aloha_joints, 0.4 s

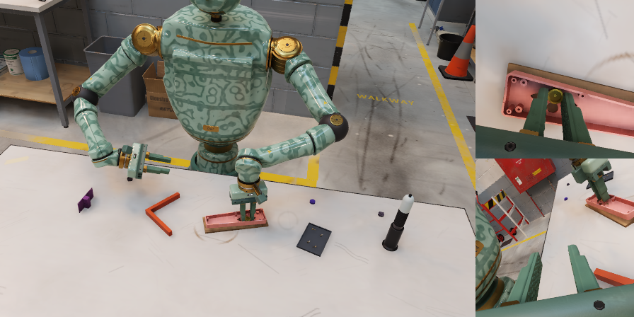R joints 36 48 -52 98 152 -75 -54, 382 -102 875, -22 95 -22, 94 15 -31, 35. L joints 71 40 -86 101 90 -97 114, 476 190 789, 8 5 -100, 36 -93 -2, 18. Torso joints 297. Base. Camera 1409 266 1739, -79 -10 -61, -16 99 5
[1.236, 0.692, -1.503, 1.762, 1.576, -1.690, 1.983, 0.17, 0.629, 0.839, -0.902, 1.707, 2.653, -1.305, -0.945, 0.32, 0.297, 0.000, 0.000, 0.000]

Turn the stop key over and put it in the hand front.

[1.234, 0.690, -1.502, 1.754, 1.577, -1.688, 1.975, 0.13, 0.627, 0.839, -0.901, 1.707, 2.654, -1.305, -0.946, 0.32, 0.297, 0.000, 0.000, 0.000]
